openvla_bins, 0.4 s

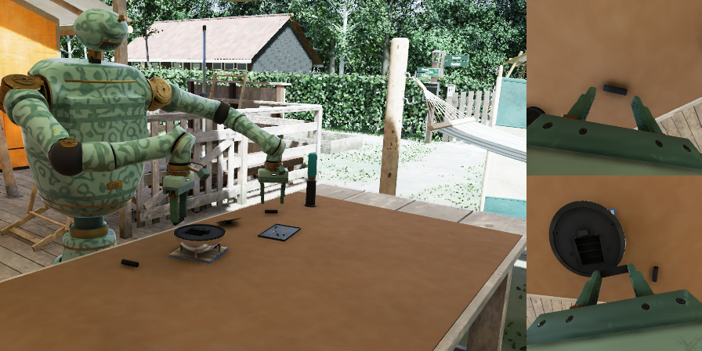R -241 114 1393, -4 98 20, -26 18 -95, 47. L 35 95 1872, -3 98 20, -100 -1 -10, 64. Base. Camera 522, 3 -98 -20

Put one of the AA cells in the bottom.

144 138 156 129 143 130 70 128 128 128 128 128 128 148 128 128 128
